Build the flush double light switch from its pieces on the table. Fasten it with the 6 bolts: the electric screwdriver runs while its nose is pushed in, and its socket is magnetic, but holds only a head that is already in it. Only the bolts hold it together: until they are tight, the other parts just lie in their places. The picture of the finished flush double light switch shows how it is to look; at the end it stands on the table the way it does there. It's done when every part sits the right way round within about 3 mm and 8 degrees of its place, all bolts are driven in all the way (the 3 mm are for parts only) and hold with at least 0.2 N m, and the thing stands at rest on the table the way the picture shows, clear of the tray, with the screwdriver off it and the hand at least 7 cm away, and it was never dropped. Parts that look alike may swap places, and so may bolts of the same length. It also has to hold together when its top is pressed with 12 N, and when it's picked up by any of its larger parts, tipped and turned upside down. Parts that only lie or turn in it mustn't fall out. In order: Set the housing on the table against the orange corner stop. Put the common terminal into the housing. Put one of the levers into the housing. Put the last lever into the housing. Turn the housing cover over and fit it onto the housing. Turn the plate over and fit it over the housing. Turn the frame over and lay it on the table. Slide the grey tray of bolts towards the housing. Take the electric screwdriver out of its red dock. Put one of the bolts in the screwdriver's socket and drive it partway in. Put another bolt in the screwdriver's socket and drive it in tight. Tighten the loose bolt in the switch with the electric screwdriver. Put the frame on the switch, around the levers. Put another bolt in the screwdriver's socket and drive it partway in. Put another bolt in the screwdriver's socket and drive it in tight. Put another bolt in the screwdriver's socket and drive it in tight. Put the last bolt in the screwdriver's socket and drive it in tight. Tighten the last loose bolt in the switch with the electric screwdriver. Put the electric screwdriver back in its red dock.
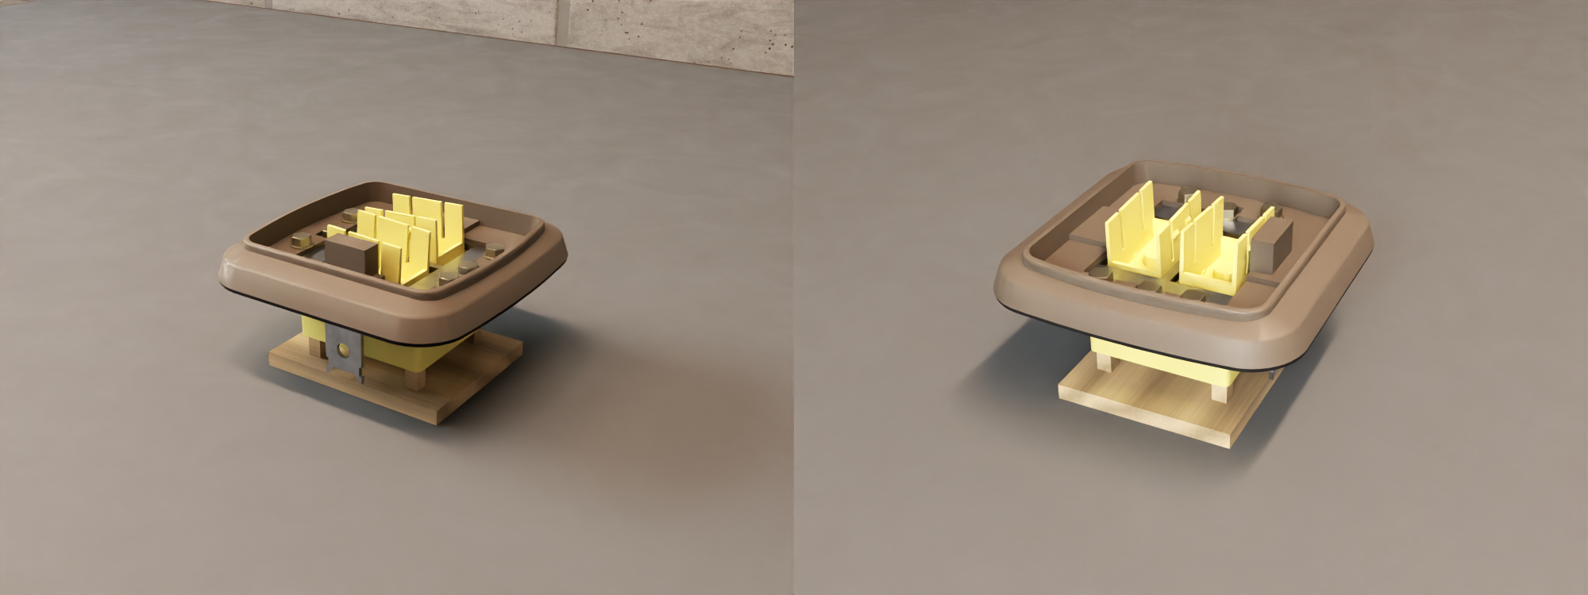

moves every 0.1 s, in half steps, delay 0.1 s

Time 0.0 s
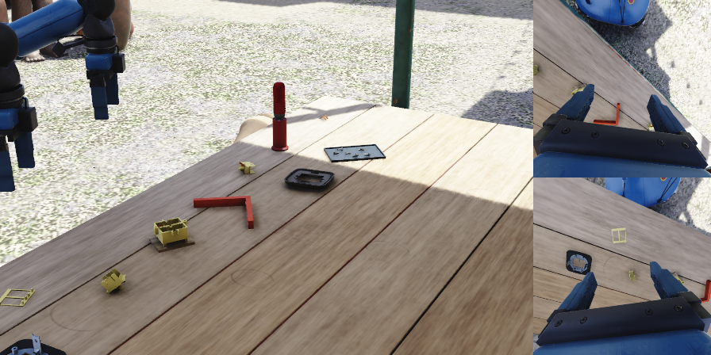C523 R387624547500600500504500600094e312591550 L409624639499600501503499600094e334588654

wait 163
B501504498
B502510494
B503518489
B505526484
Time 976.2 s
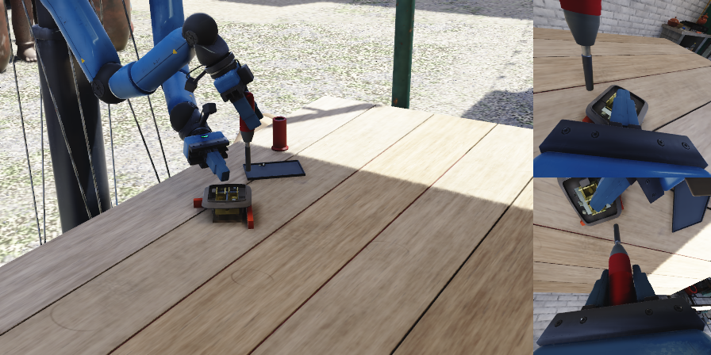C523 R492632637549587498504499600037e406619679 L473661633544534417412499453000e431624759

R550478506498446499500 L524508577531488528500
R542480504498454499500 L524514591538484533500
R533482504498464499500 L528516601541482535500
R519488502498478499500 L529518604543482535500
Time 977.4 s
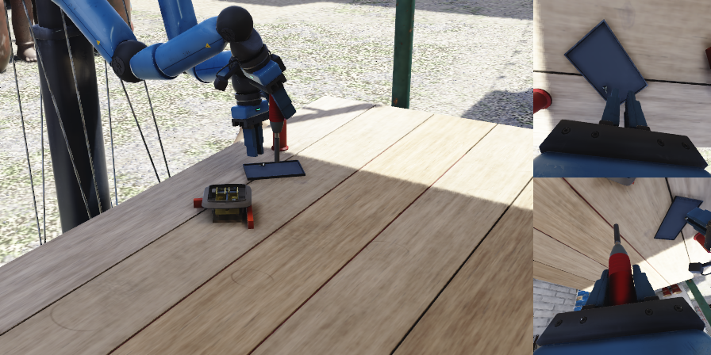C523 R506626638543587522455500589037e420604669 L489673694506599491438497421014e443626767

L506506520510494507500
L500500509
L498500504502500501500
hold
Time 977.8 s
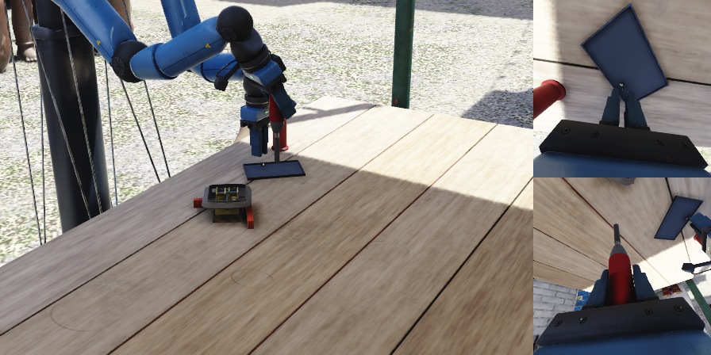C523 R506626638543587522455500589037e420604669 L491675700499600500442500418014e445625766

hold
hold
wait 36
L503502497
L507508494
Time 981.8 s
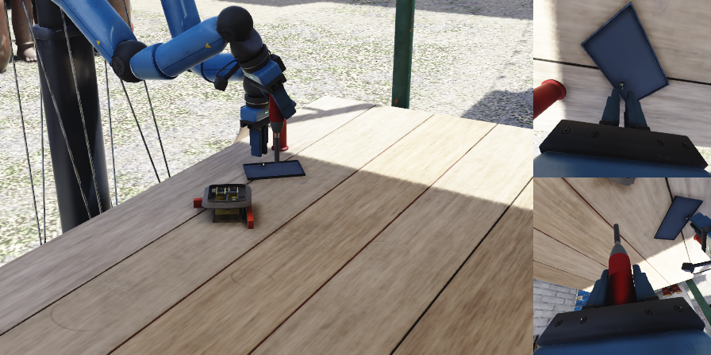C523 R506626638543587522455500589037e420604669 L491675700499600501442500419014e446625765

L513514491
L517520488
L516522490
L511522494
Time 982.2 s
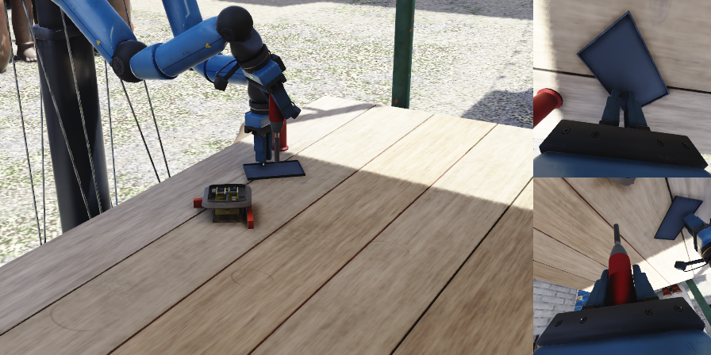C523 R506626638543587522455500589037e420604669 L494680698499600501442500419014e448623763

L506516496
L503510499
L499506502
hold
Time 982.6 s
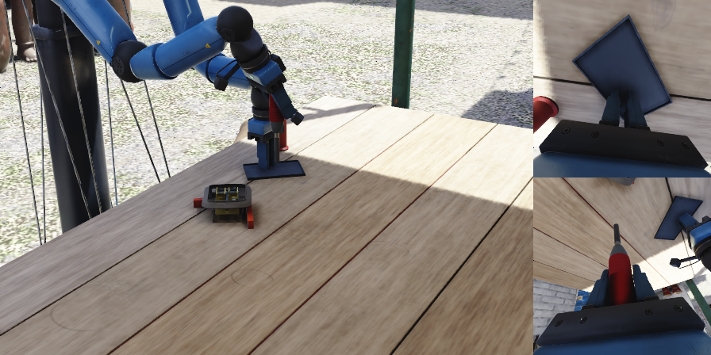C523 R506626638543587522455500589037e420604669 L495683697499600501442500419014e449622762

L497500501
L497498501500498500494
hold
hold
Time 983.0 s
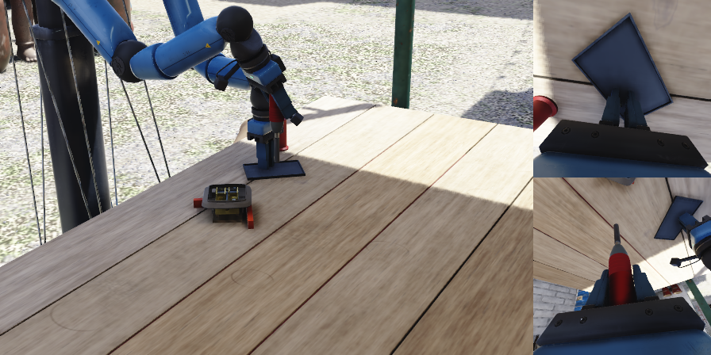C523 R506626638543587522455500589037e420604669 L495683697499600501442500418014e449622762

L500500500
hold
hold
hold
L500500500500500500497
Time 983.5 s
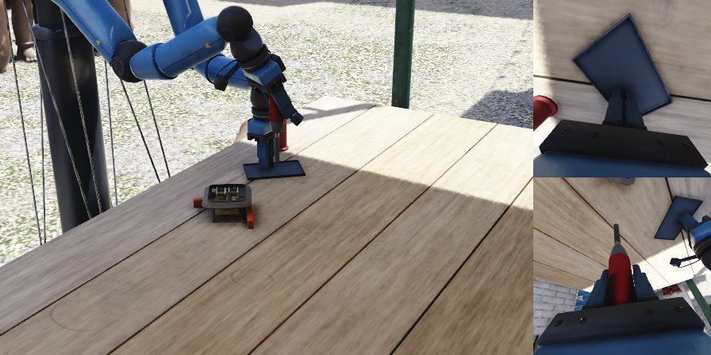C523 R506626638543587522455500589037e420604669 L495683697499600501443500418009e449622762

L502500496
L502500492
L503500488
L505500485
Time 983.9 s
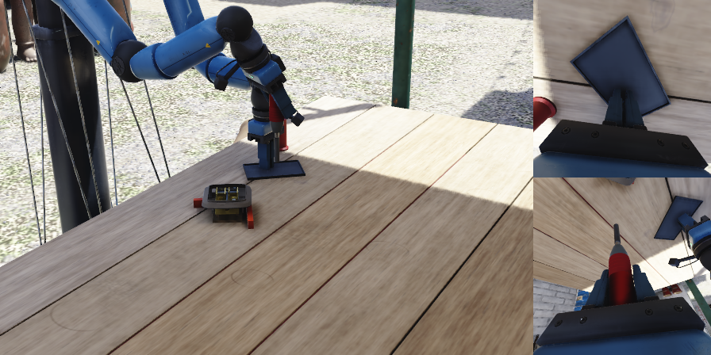C523 R506626639543587522455500589037e420604669 L495683696499600501443500418008e450621761

L506500483
L504500486
L503500488
hold
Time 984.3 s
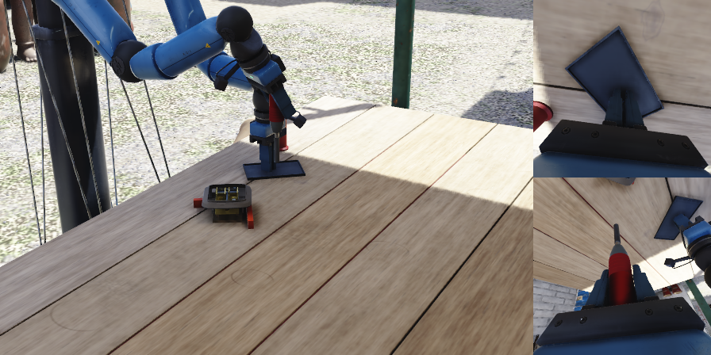C523 R506626638543587522455500589037e420604669 L496683693499600501443500418008e451620758

L501500498498500499505
hold
hold
hold
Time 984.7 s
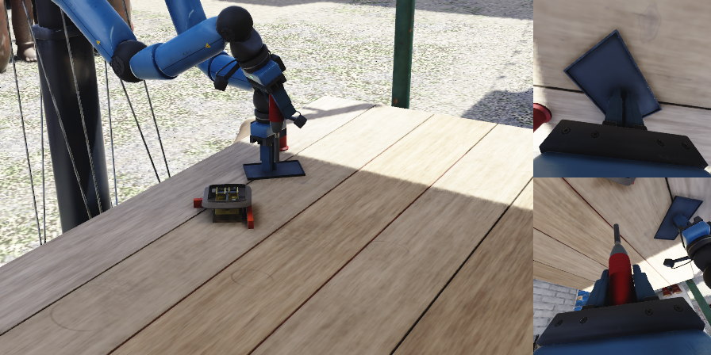C523 R506626639543587522455500589037e420604669 L497683692499600500443500418010e451619758

hold
hold
hold
L497498501
